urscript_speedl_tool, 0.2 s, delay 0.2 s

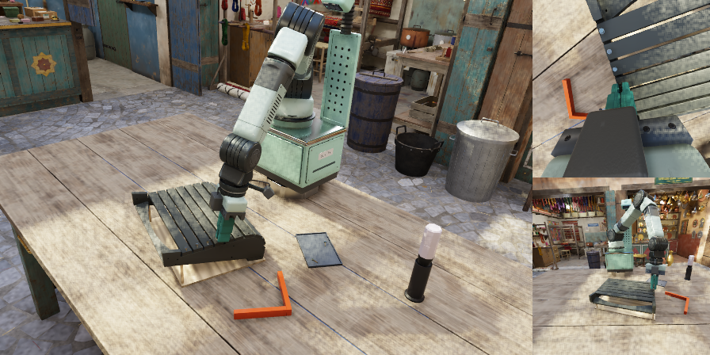R -78 597 819, -17 98 -6, -38 -1 93, 6. Camera 713, 2 47 88, 100 -5 0

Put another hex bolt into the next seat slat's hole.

speedl(in_tool([0.003, -0.001, -0.003, 0.00, 0.00, 0.00]), a=5)
rq_move(198)
